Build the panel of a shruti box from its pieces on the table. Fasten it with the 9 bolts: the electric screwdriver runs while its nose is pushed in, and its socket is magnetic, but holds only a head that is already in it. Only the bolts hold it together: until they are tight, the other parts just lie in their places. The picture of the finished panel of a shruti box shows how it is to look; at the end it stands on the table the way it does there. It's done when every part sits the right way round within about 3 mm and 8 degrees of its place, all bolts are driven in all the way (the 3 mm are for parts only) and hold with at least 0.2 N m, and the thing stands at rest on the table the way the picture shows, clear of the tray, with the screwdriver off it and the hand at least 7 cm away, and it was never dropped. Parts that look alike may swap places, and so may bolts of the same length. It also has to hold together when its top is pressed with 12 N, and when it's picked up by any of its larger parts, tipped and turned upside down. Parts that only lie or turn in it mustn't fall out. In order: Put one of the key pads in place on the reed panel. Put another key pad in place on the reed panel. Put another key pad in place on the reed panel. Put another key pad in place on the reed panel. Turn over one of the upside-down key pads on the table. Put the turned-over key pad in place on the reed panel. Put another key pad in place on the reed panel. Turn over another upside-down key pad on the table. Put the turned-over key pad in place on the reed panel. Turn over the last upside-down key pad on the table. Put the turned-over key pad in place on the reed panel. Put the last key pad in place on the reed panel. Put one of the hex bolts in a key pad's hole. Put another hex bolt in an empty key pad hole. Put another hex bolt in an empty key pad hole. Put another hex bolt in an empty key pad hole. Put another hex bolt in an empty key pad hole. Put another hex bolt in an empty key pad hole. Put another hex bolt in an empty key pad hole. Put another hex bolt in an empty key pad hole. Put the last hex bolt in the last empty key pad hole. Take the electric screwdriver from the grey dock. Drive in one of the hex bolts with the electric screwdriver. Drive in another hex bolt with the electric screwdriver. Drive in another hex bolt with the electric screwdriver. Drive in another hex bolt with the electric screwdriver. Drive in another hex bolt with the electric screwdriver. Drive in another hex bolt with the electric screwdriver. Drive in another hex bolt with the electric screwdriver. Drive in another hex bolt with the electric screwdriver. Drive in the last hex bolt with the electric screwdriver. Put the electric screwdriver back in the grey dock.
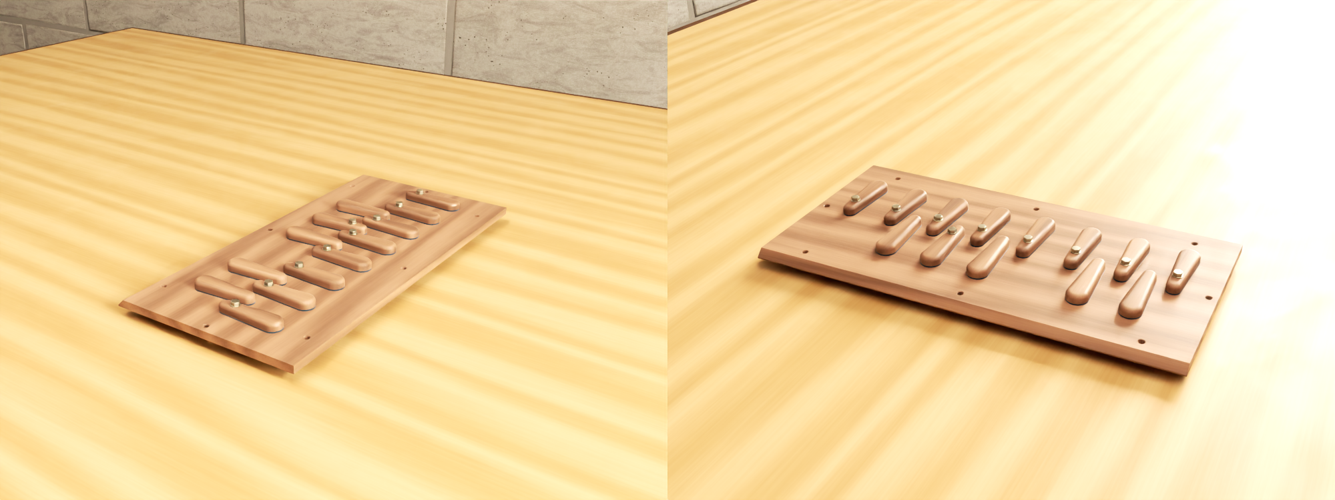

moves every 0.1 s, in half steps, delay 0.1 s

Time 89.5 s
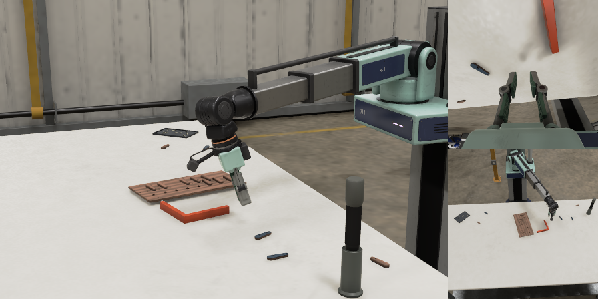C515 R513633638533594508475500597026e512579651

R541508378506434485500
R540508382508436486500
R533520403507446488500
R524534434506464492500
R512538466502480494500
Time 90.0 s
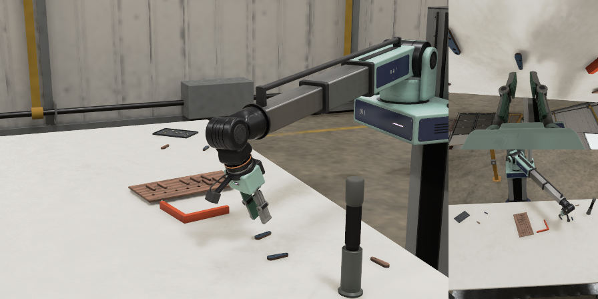C515 R521636615534589529436500577026e517585619

R506530487
R502518496
hold
hold
hold
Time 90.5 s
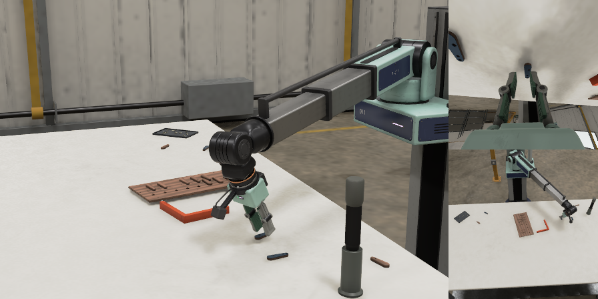C515 R522640614534589530433501574026e518589617

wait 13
R497502501
R492504503500502500500
R489506506
R487506505
R488506503500502500500
hold
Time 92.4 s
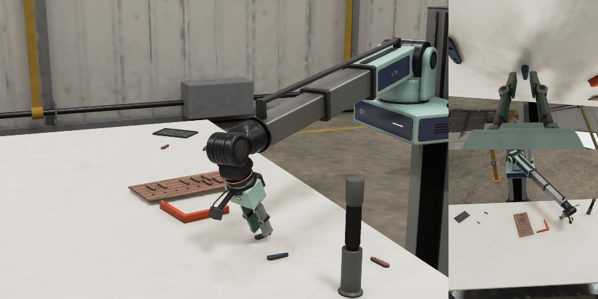C515 R520641615535589530434501575026e516589618

hold
hold
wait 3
R500504500
R500510500
R500514500
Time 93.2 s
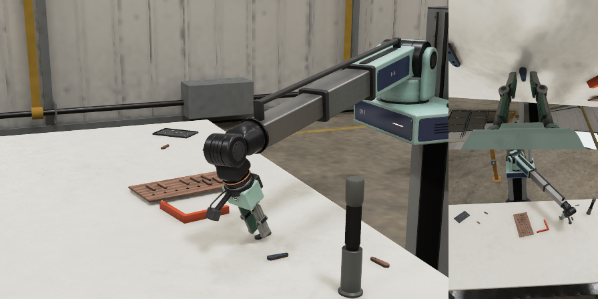C515 R519642615535589529434501575026e515590618

R500514500
R500512500
hold
hold
R500500500
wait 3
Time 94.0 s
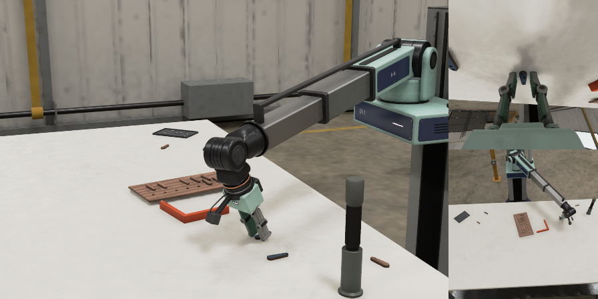C515 R519644615535589529434501575026e515592618

hold
hold
R500500500500500500474
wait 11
R500498500498500504500
R496490500487502514500
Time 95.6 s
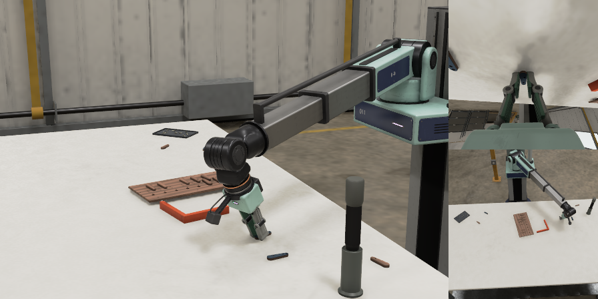C515 R519644615535589529434501575014e515591618

R494482499474504530500
R494472499461506544500
R494470498452508556500
R494472498445508563500
R494476498441508571500
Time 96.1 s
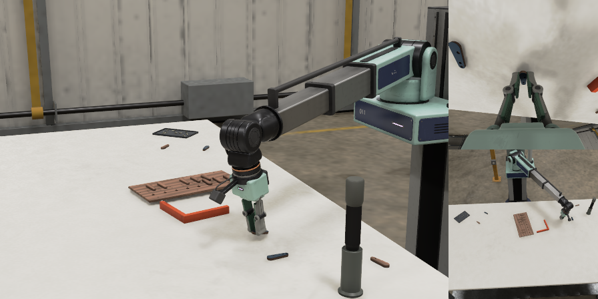C515 R518640615510599506437501578014e531582633

R496480498439508576500
R499486502438510580500
R503492503439510581500
R508496506442508580500
R513500506451506568500
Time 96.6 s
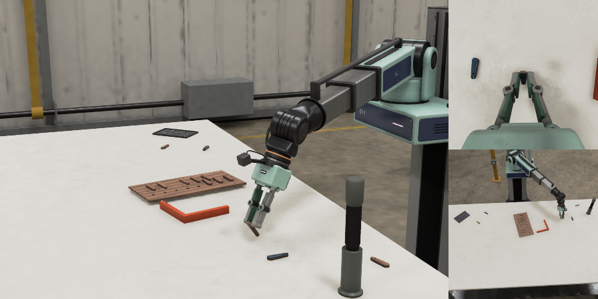C515 R518638615454582466442502582014e560591656

R515502504459504554500
R515506504468504545500
R514508504472504540500
R515508504475504539500
R513506506477502534500
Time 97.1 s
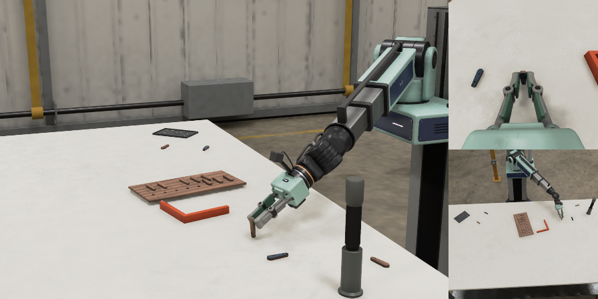C515 R521639617427547451445502583014e574608665

R513508506483500523500
R513508506493500510500
R512506507501500498500
R513506510507502488500
R513506510514500478500
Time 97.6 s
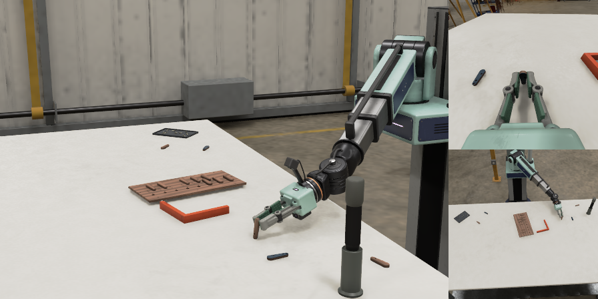C515 R523641618422534448445502583014e578613668

R513504510520500469500
R511504509525500463500
R514506508530500454500
R514508508534500447500
R515512506536500441500
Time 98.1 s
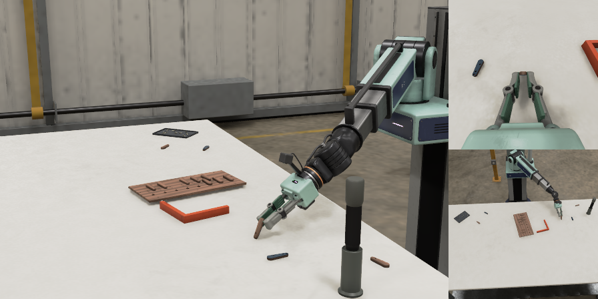C515 R526641621433560456446502584014e574599665

R514516504540498437500
R512520503542498433500
R508520501543498431500
R504518500541500435500
R501514498536500441500
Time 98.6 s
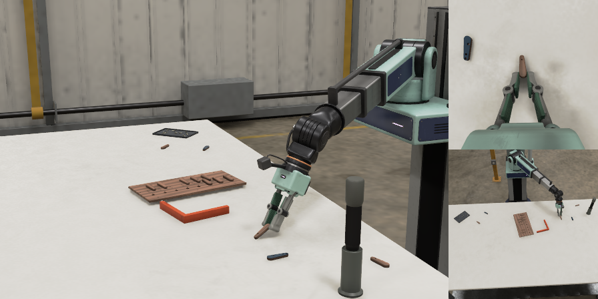C515 R529643622470593479447502585014e557587652

R498512499532500451500
R498510499526500459514
R497506501518500473510
R498504499
hold
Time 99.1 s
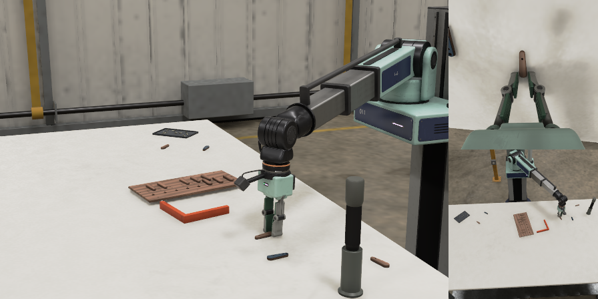C515 R529645621501600498448502585028e542587642

hold
hold
hold
R494500498
R488500493
R482500490
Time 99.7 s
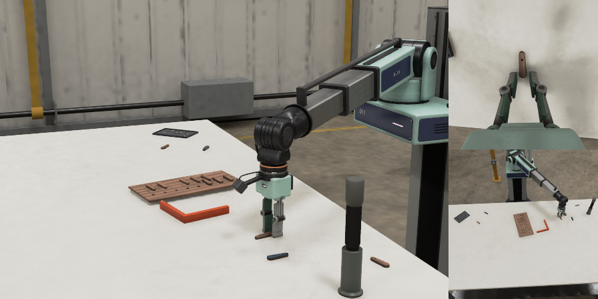C515 R528645621502600499448502585024e541587641

R482500490
R486500492
hold
hold
hold
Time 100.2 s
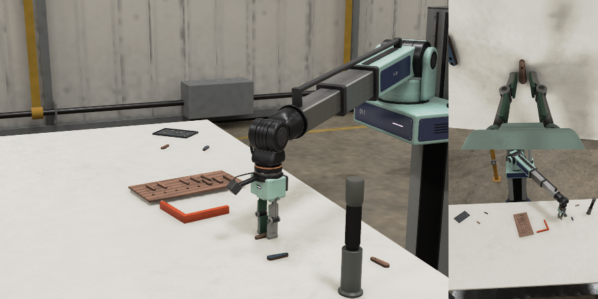C515 R525645619502600499448502585024e539587640

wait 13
R500500500500500500476
hold
hold
hold
hold
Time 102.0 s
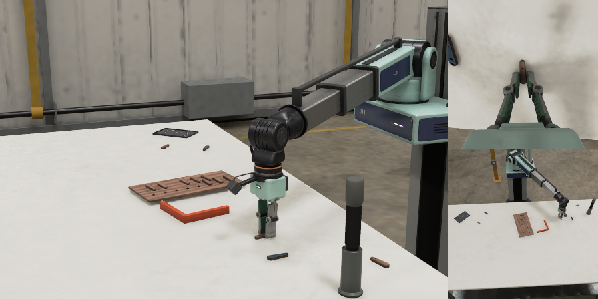C515 R525645619502600499448502585014e539587640

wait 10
R500496500
R500482500
R498464506500504500500
R489446521500512500500
R476440542501524498500
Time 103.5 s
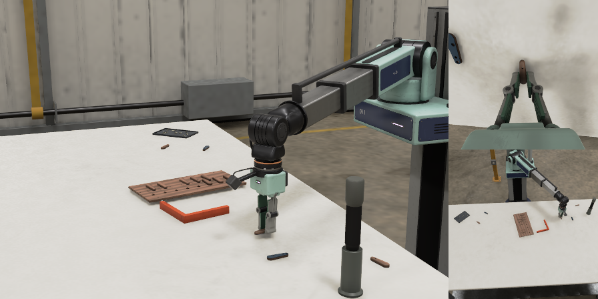C515 R525640620502600499450502587014e538582641

R455454570501538498500
R442472590500552500500
R433490606500560500500
R431498610500562500500
R431500610500562500500
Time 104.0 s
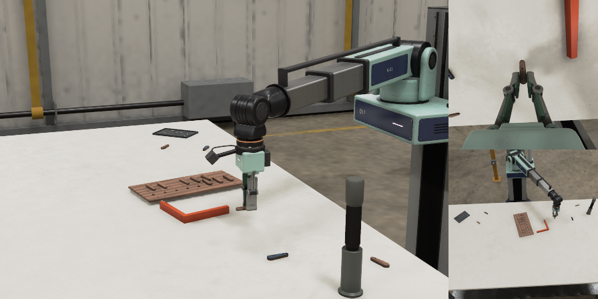C515 R512634639502600498485502599014e528577658

R431500610502562501500
R432500608502562501500
R432500608502562501500
R432500608502562501500
R432500608500562500500
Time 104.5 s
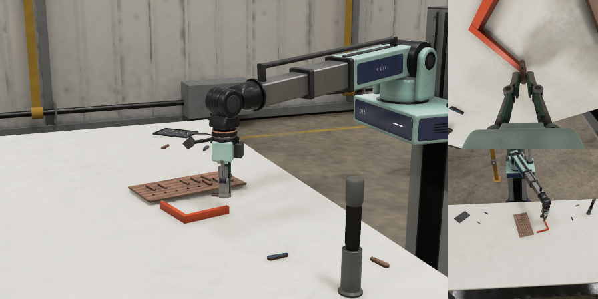C515 R497634662501600498531502595014e516577679

R432502608500562500500
R429502609500562500500
R429502609502562501500
R430500607502562501500
R434502604502560501500
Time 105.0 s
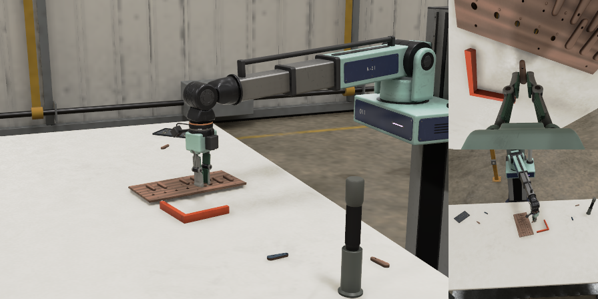C515 R482634686500600497571502570014e503577700

R442506595502554501500
R459520571502540501500
R475530544500524500500
R490530519500512500500
R495520507
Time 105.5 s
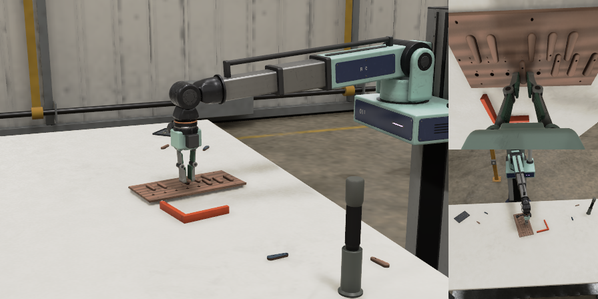C515 R473638700499600498588502548014e495581712

R500510500
hold
hold
R500500500
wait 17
R500506500
R500510500
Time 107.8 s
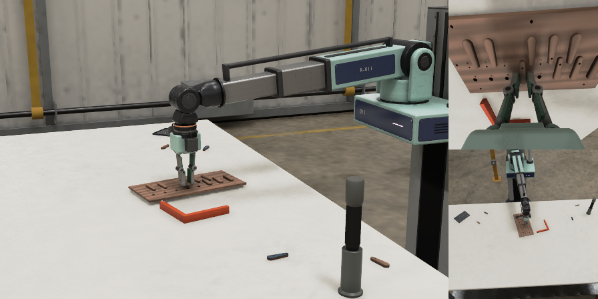C515 R473640700499600498588502547014e495582712

R501514498
R501512498
R500510500
hold
hold
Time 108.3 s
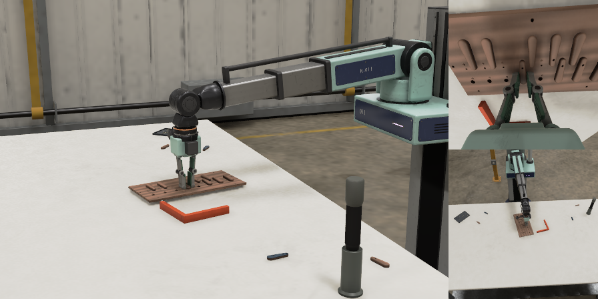C515 R473642700499600498588502547014e495584711

R500502500
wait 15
R500502500500500500514
R500502500500500500509
hold
hold
hold
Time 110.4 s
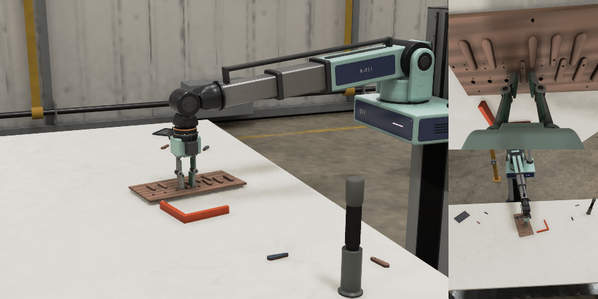C515 R473642700499600498588502547023e495584711

hold
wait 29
R499490502
R499474502500500500507
R497456516500502500500
R493440536500508500500
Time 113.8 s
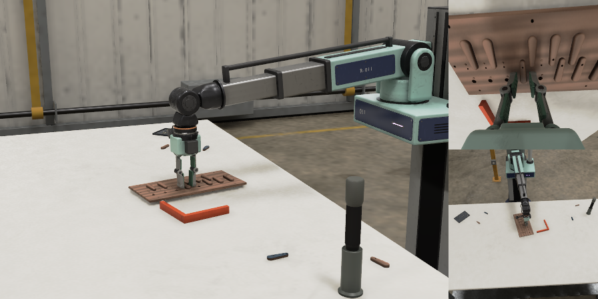C515 R473639700499600498588502547023e495581712

R485446570500514500500
R479466600500520500500
R475488620500524500500
R474500628500528500500
R473504630500528500500
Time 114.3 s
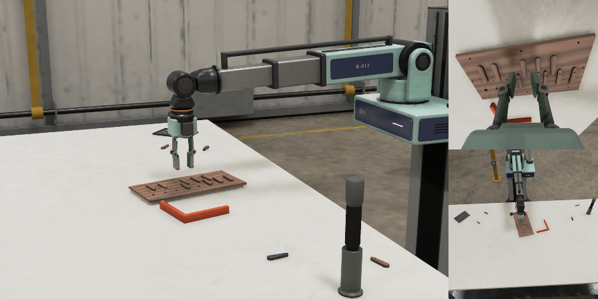C515 R469631718499600498594502535030e492575730

R472504632502528501500
R472504632502528501500
R472504632502528501500
R472504632500528500500
R472504632500528500500
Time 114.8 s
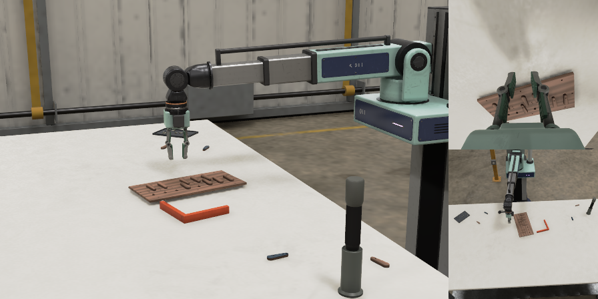C515 R462632747498600498599502515030e487575755

R474504632500526500500
R474504632502526501500
R473502630502528501500
R471504629502528501500
R471504629500528500500
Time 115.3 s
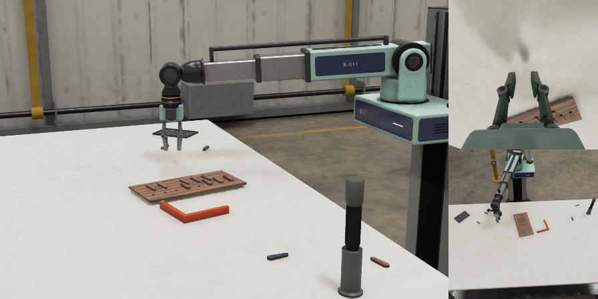C515 R456633776498600498600502494030e481576780

R472506632501528498500
R473506630501528498500
R475504631502528501500
R475504629502526501500
R474504626502526501500
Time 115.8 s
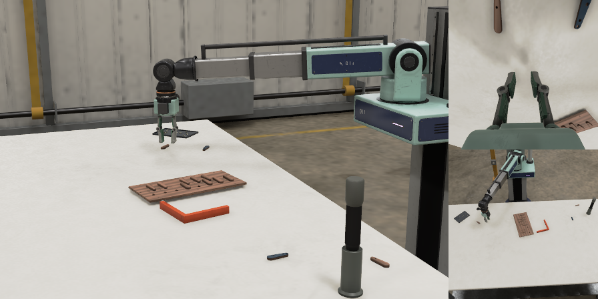C515 R450634804498600499596502473030e475577804

R477514605500522500500
R483528575500516500500
R492534544
R496530520502504501500
R499518506
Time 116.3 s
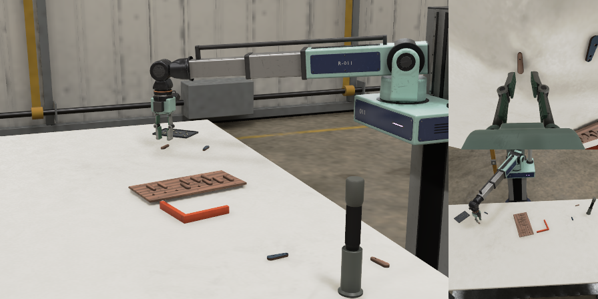C515 R446639823498600499592502461030e471582818

hold
hold
hold
hold
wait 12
R497510501
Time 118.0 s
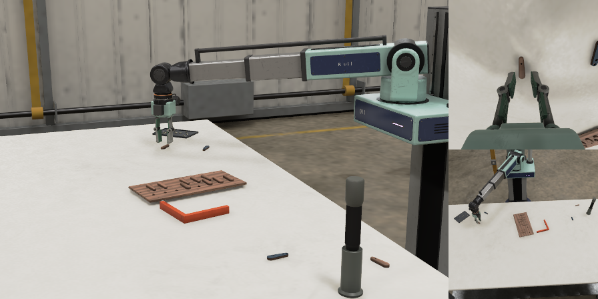C515 R446640823497600500592502460030e471582818

R497522503500502500500
R497528503
R497526503
R499516502
R500508500
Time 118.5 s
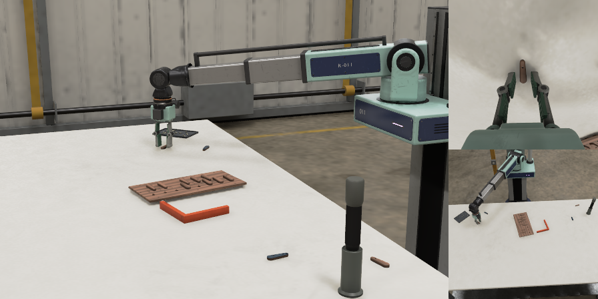C515 R445645824497600500591502460030e471586819

hold
R500500500500500500470
hold
hold
hold
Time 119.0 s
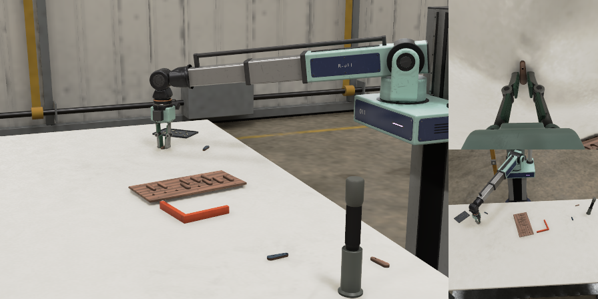C515 R445645824497600500591502460014e471587819

hold
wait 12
R500498500
R501484498
R502466494
R508446477500496500500
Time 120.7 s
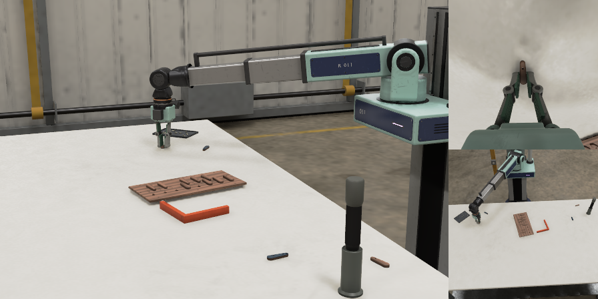C515 R445642823497600500591502460014e471584818

R514438456500490500500
R524452423500482500500
R531472398500476500500
R535492378500474500500
R535500373500472500500
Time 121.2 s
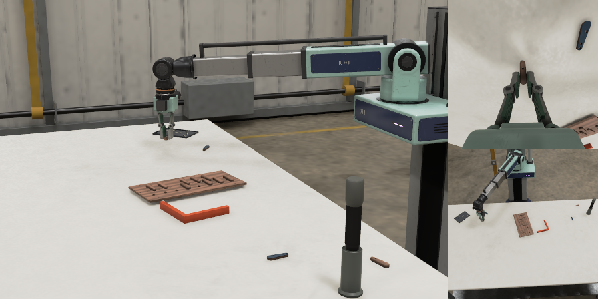C515 R451634806497600500596503472014e476577803

R535502372498472499500
R535500372498472499500
R535500372498472499500
R537500372500472500500
R537500372500472500500
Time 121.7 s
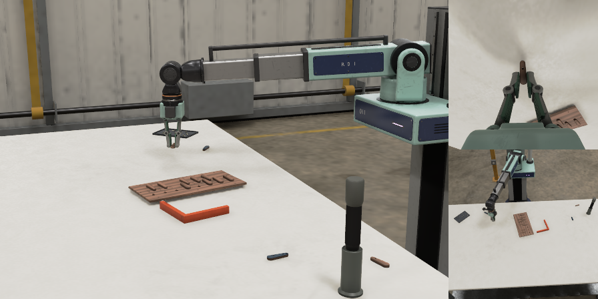C515 R458634778498600499600502493014e484577779

R536500374500472500500
R536500374498470499500
R534500375498470499500
R536500374498472499500
R537500372500472500500
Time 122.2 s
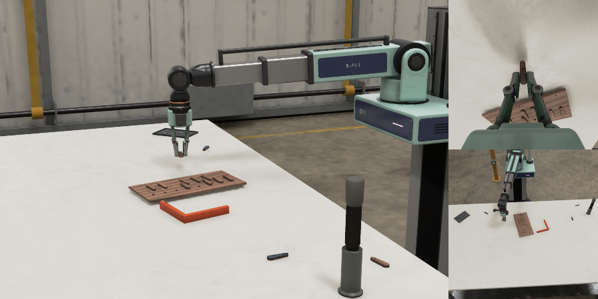C515 R466634751498600499599502515014e492577755

R539500373500472500500
R537500372498472499500
R536500374498472499500
R536500376498472499500
R535500378500472500500
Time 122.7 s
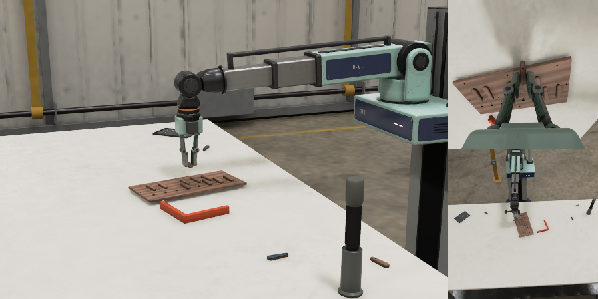C515 R475634723498600498594502535014e499577732

R532502385500474500500
R525516411500480500500
R517528440498486499500
R509532469
R504524486
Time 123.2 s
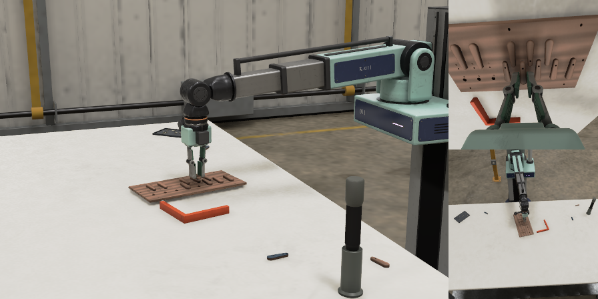C515 R480638705499600498588502548014e503580716

hold
hold
R500502500
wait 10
R500504500
R500510500
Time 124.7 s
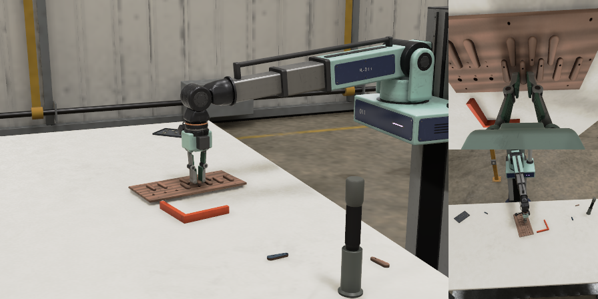C515 R480639704499600498587502548014e503582716

R500514500
R500514500
R500510500
hold
hold
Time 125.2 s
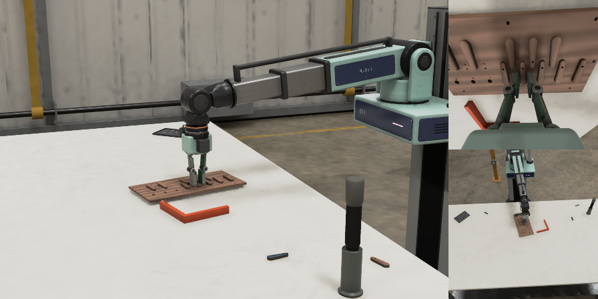C515 R480641704499600498587502548014e503583716

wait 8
R500502500500500500514
R500502500500500500509
hold
hold
hold
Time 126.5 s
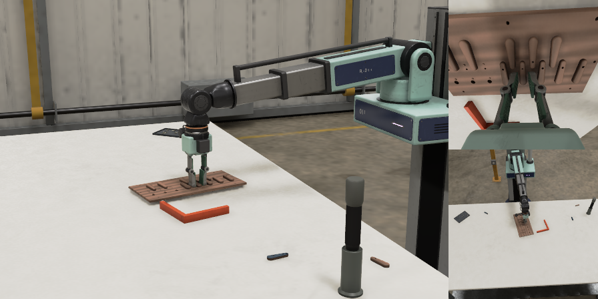C515 R480642704499600498587502548023e503584716

hold
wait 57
R500494500
R500480500
R501462509500502500503
R502444527498506499500
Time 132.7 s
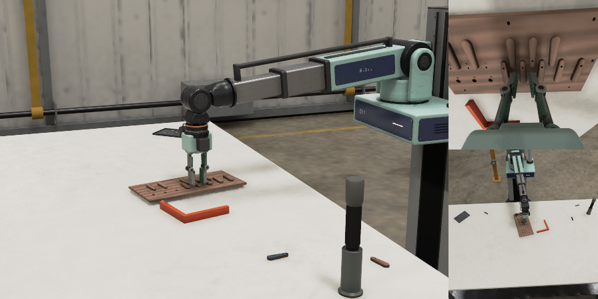C515 R480639705499600498588502548023e503581716

R502444555495512496500
R503460588492516494500
R504482613489522495500
R506494624487524494500
R508500628487524494500
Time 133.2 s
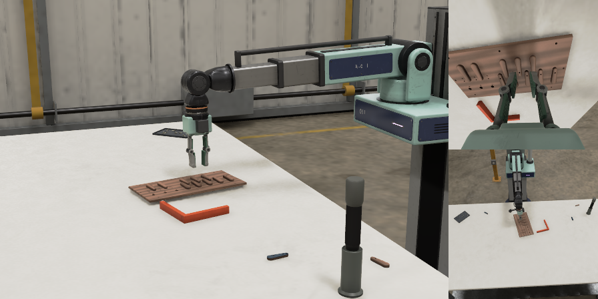C515 R481631723501600491593502536026e503575736

R507504627487524494500
R507504627486524496500
R506504629486526496500
R506504629486526496500
R504506628488526497500
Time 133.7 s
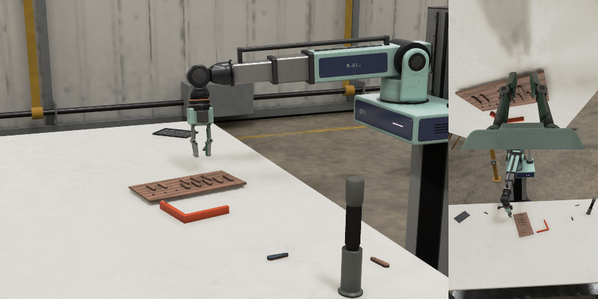C515 R482632752502598480598502518026e505576765

R504506628488524497500
R506506629487524499500
R506506629486524498500
R504504628487526499500
R504504628487526499500
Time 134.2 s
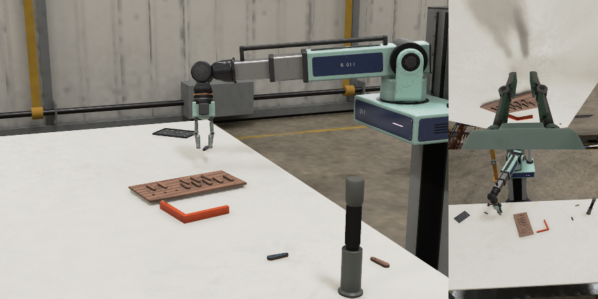C515 R483633780499595470600501499026e508578794

R504504628487524501500
R504504628487524501500
R504502628486524503500
R505504626488524503500
R507506621488524503500
